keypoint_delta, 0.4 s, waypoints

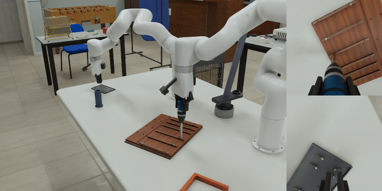R -324 629 1814, 6 100 8, 14 -8 99, 10. L 153 496 1078, -1 100 0, -48 0 88, 37. Camera 688, -1 39 92, 100 3 0

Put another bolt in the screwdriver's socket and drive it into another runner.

R503498497466498490500503473 L501502500504500491494500509
